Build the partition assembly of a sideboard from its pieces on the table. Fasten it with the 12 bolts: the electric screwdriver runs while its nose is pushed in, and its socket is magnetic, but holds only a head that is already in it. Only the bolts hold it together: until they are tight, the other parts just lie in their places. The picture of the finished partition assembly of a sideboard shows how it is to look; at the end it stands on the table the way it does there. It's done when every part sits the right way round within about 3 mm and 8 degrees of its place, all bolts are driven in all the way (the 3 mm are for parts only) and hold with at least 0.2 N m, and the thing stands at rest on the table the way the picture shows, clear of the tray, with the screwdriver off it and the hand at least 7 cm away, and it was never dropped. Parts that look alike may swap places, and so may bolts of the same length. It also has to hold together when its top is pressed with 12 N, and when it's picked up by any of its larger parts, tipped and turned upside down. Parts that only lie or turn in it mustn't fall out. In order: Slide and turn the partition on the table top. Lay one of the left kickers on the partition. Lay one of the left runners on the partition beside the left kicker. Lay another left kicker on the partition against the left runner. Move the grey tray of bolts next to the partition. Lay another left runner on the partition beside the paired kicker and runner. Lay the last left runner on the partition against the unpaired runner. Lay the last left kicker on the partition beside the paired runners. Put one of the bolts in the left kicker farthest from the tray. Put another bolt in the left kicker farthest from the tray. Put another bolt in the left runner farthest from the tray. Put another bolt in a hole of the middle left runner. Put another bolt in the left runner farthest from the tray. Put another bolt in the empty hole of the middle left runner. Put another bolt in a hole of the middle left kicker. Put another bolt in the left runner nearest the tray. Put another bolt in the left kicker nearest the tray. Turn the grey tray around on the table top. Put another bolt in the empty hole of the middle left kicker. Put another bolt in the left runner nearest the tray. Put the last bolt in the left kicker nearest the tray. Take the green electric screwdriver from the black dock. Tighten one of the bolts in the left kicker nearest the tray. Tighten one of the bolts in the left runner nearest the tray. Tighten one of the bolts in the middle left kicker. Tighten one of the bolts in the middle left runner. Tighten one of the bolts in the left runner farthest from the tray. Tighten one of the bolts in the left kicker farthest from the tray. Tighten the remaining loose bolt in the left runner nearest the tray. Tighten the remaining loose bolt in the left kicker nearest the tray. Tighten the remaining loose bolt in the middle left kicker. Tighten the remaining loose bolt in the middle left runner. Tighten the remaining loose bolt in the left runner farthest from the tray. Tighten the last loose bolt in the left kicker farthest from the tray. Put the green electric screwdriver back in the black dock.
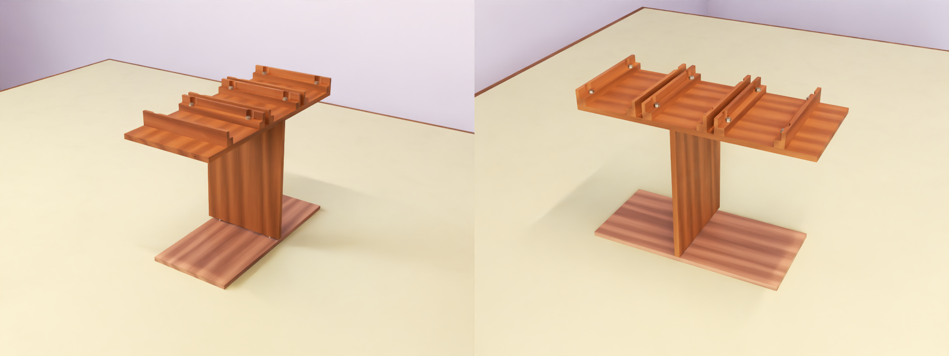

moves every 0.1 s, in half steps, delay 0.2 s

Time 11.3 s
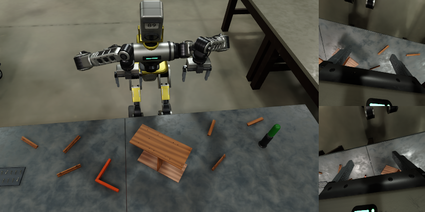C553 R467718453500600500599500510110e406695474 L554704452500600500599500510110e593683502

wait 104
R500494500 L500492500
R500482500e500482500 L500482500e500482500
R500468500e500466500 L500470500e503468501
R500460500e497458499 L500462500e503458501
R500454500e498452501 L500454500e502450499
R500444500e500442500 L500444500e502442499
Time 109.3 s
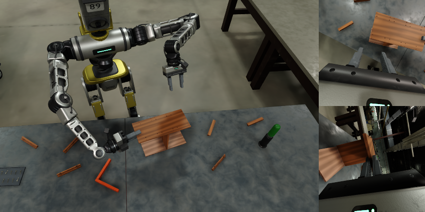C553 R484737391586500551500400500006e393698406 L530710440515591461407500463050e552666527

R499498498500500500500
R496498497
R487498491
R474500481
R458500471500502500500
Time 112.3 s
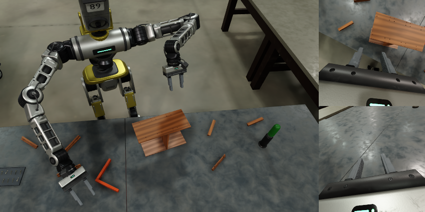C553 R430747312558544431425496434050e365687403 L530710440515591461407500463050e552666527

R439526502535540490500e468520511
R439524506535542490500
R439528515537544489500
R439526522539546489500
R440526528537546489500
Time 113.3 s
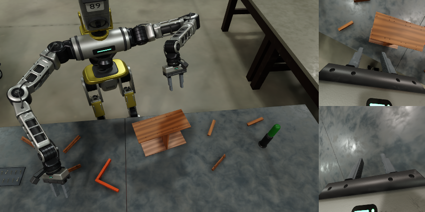C553 R397761322517582446408533523050e351690407 L530710440515591461407500463050e552666527

R457516555537546494500e488486503
R462514560536544496500
R465508563537544498500
R466504564537544498500
R472502564535540499500
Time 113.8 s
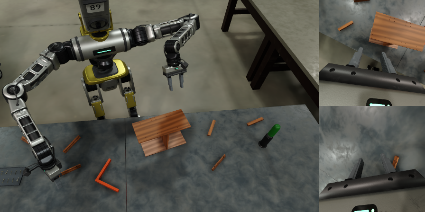C553 R385766337504596472430523568050e346688409 L530710440515591461407500463050e552667527

R477500559530534499500
R484498545522524501500
R489496529513516500500
R496496515507508501500
R498498505
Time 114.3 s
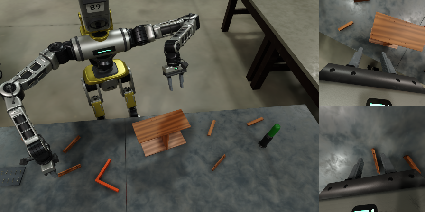C553 R379765352500600498456502590050e342687411 L530710440515591461407500463050e552667527

hold
hold
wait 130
R500500500500500500466
R505506502
R512514507
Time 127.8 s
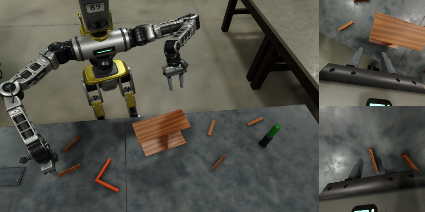C553 R379765353499600500458500591049e342686411 L530710440515591461407500463050e552667527

R526528514502496499500
R540542519502494499500
R542546520499496498500
R536544521500496500500
R525534515
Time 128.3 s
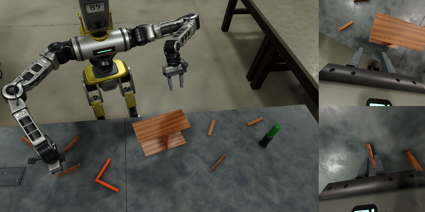C553 R385772357500600501455499589016e345689410 L530710440515591461407500463050e552667527

R513526505
R504518500
R500512500
R500506500
hold
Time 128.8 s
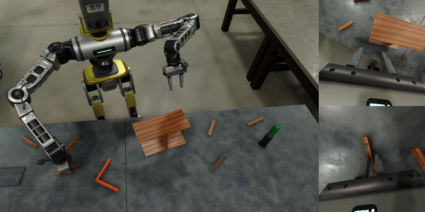C553 R390780359500600501454499589016e348693408 L530710440515591461407500463050e552667527

hold
R500498500500500500484
hold
hold
hold
hold
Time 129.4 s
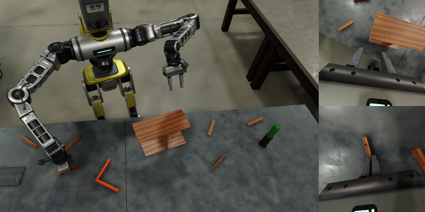C553 R390780359500600501454499589003e349693408 L530710440515591461407500463050e552667527

hold
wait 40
R500492500
R500480500
R507462501500496500500
R519448507500490500500
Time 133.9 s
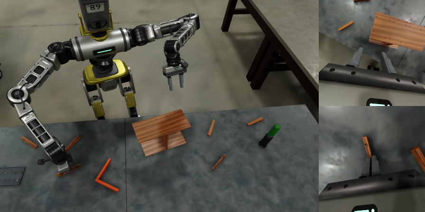C553 R390779359500600501454499589003e348693408 L530710440515591461407500463050e552667527

R535438514500484500500
R551434520500476500500
R568432523500468500500
R581434522500464500500
R585438522500464500500e545468483
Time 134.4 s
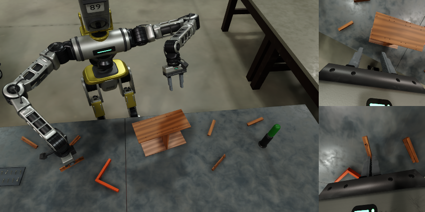C553 R399763362500600500441500581003e347687408 L530710440515591461407500463050e552667527

R584440525502464499500 Le500500500
R582442528502464499500e550472488
R582442530500464500500
R584434529500462500500
R580438529500462500500
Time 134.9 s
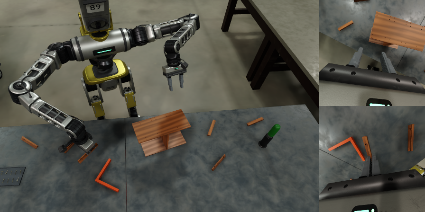C553 R422747369500600500417500556003e359679405 L530710440515591461407500463050e552667527

R578436525500464500500
R581436526500464500500
R582440528500464500500
R582446530500466500500
R585458531500466500500
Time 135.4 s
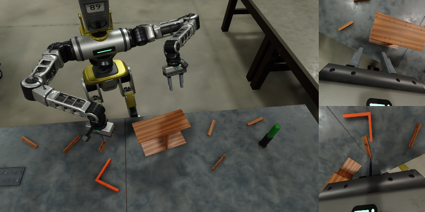C553 R445729377500600500403500523003e376671403 L530710440515591461407500463050e552667527

R588472536500464500500
R590488537499464498500
R592498536499466498500
R587508535500466500500
R580518529500468500500
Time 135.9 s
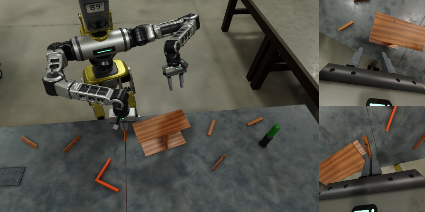C553 R469721386500600500401500490003e397668407 L530710440515591461407500463050e552667527

R562528520499474498500
R542536514499482498500
R520534506499490498500
R507526501
R500516500
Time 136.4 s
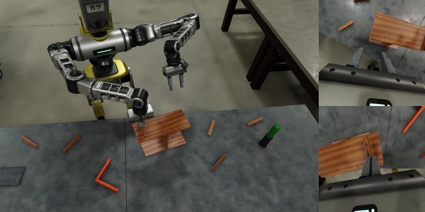C553 R486727392500600500406500466003e417673415 L530710440515591461407500463050e552667527

R498506501500500500500
hold
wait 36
R500502500
R499504498
R499508498
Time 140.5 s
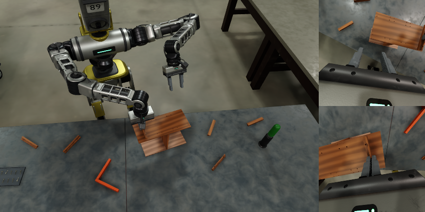C553 R486730392500600500406500466003e417675414 L530710440515591461407500463050e552667527

R499510498
R499510498500498500500
R499508498
R499508498
hold
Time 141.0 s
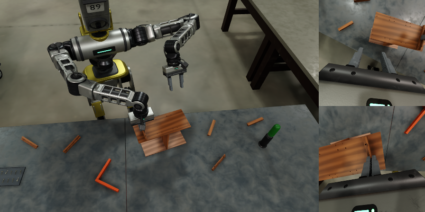C553 R486732392500600500406500465003e417676414 L530710440515591461407500463050e552667527

R500504500
R500502500
hold
hold
hold
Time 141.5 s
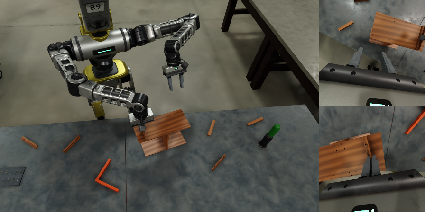C553 R486734392500600500406500465003e417676414 L530710440515591461407500463050e552667527

hold
hold
hold
R498502501
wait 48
R500504500500500500515
R500502500501500502509
R500500500
R500494500
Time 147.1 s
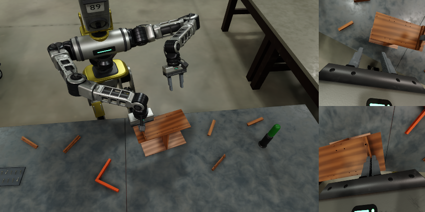C553 R485734392500600500406500465012e417677414 L530710440515591461407500463050e552667527

R500488500
R495476498
R492462497499502498500
R476458496499508498500
R452462496500512500500
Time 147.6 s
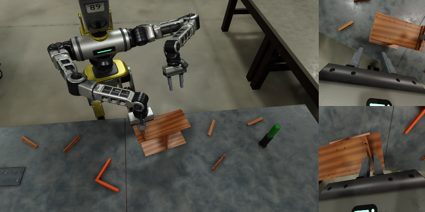C553 R485731392499600500406499465012e417675414 L530710440515591461407500463050e552667527

R430472497500516500500
R415484498500520500538
R405494500501522502500
R401500500501524502500
R401510496503524501500e401492487
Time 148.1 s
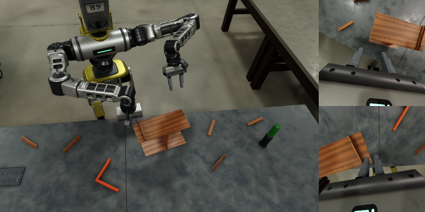C553 R470722391500600499403500477030e400669407 L530710440515591461407500463050e552667527

R404522492503524501500
R408534492501524502500
R410542496500524500500
R409548498500524500500
R405548496501522502500
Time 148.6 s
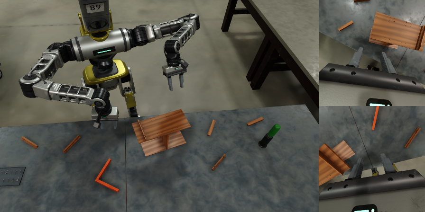C553 R444726390500600500400500499050e373668404 L530710440515591461407500463050e552667527

R407550495501522502500
R409552494500524500500
R409554494500524500500
R412554497500522500500
R415554498501522502500
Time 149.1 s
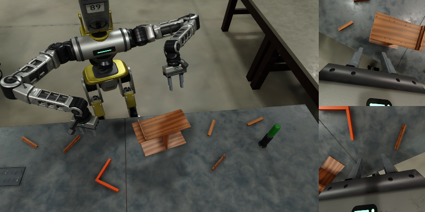C553 R419740389500600500402500522050e349675408 L530710440515591461407500463050e552667527

R418556499501524502500e441518534
R415556498500524500500
R412554497500522500500
R419550496500518500500
R432544492500514500500
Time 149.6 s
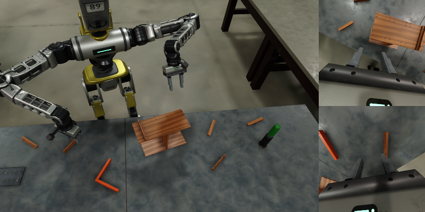C553 R395755388500600500410500543050e332681418 L530710440515591461407500463050e552666527

R448532493500510500500
R464520499
R480510500498502501500
hold
hold
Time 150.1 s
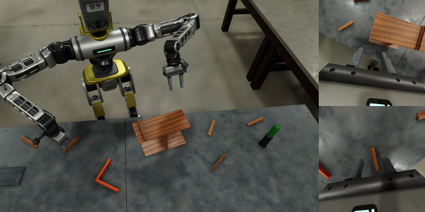C553 R378766387500600500415500553050e322685426 L530710440515591461407500463050e552666527

hold
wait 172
R500500500500500500484
R501510502
R502524504
R505542506
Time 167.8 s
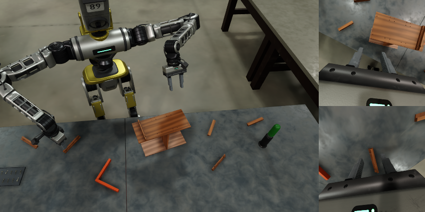C553 R377766387500600500416500554041e322685426 L530710440515591461407500463050e552666527

R510556511500498500500
R511554510
R509544505e518508483
R504530500
R501518497500500500500
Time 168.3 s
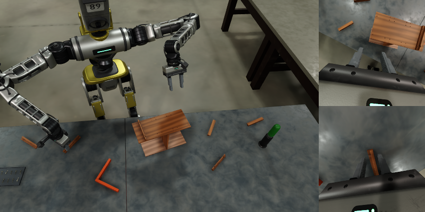C553 R379777389500600500415500553034e325688423 L530710440515591461407500463050e552666527

R498510501
hold
hold
R500500500500500500466
hold
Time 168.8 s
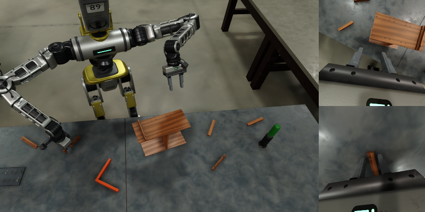C553 R380782389500600500415500553034e327689421 L530710440515591461407500463050e552667527

hold
hold
hold
hold
hold
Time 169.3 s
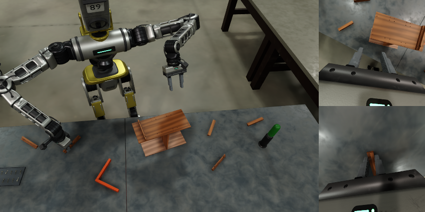C553 R380782389500600500415500553017e327689422 L530710440515591461407500463050e552667527

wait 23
R500498500 L497500499500500500466
R500490500 L488498499500500504500
R502478499500498500500 L475496498500502509500
R512460503501496497500 L453494493501504517500
R523442507502492495500 L431490490502506523500
R541432512504486489500 L413484488501506530500
R555428518505480482500 L401478487501506535500e493472470
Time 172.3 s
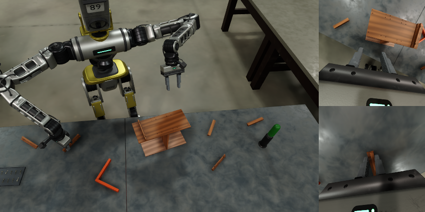C553 R381777390501600500414501552017e326688423 L524709440508592461407493464050e552665525

R564428523506474480500 L397478482502508537500
R569430525507472477500 L398480479504508536500
R572432526506472475500 L397482482504508538500
R570432527503472474500 L396482485504508538500e490482456
R568430528501472473500 L394482486504506538500
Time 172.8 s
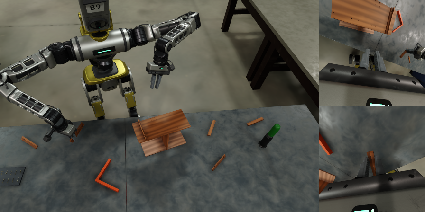C553 R396758395516599506407513534017e325684423 L498704435478591464411466470016e550658515

R568430528501472473500 L393484488504508538500
R568428528501472473500e513482490 L400494489504508536500
R571424529500474471500 L413504488504506533500
R570424527498474472500 L428512487504506527500
R570428527495474471500 L442518485502504519500e489504457
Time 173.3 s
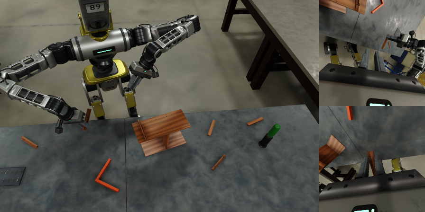C553 R415738402537592514407536509017e328680421 L469700432446579470425439473016e547656502

R570430527495476471500 L463520486501502511500
R570434527495476471500 L481516491
R572442526494478472500 L491510495
R574450525494482472500
R570468527494486478500
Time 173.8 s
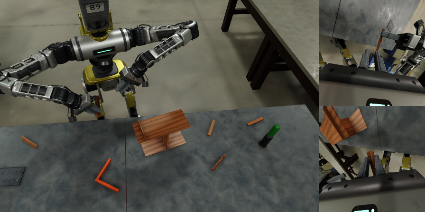C553 R434719410555580522420559486017e334677416 L455704429434571474434429474016e545657491

R561486527496490486500
R544498519498494492500
R527502511
R513504505
hold
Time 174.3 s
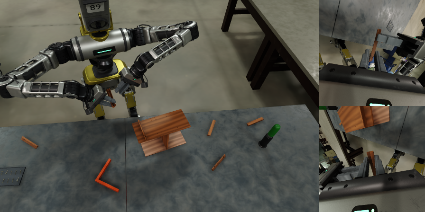C553 R451711416565571526434570473017e344677410 L455705429434571474434429474016e544657491

R500500500
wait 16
L500502500
L497506499
L492512497
L488516493
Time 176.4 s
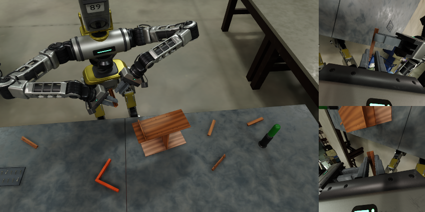C553 R453712417565571526434570474017e345677410 L455705429434571474434429474016e544657491

L485520492
L485522492
L486520493
L489514496
L493506499
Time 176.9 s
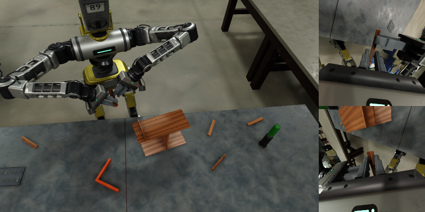C553 R453712417565571526434570474017e345677410 L452709427434571474434429474016e542657487

hold
L500500500
L500500500500500500484
hold
hold
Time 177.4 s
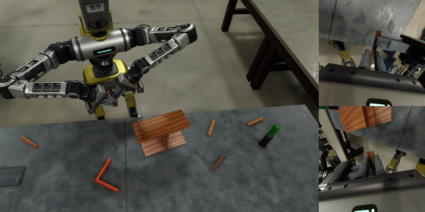C553 R453712417565571526434570474017e345677410 L450711426434571474434429474016e541657485

hold
L500500500500500500500
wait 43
R500500500498500501523
R500500500500500500500
hold
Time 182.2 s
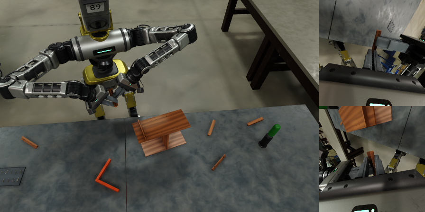C553 R453712417565571526434571474017e345677410 L450711426434571474434429474003e542657485

hold
hold
R497496499
R494490496
R483480492
R472470487498500501500
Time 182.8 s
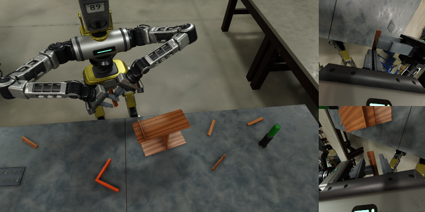C553 R453711417565571526434571474040e345677410 L450711426434571474434429474003e541657485

R452472483497498504500e465486521 L500502500
R432484483494496505500 L501502497
R419508483489492510500 L510502493500500496500
R411534484486488513510 L522506485504500489500
R408550483484488514500 L542512476508500483500
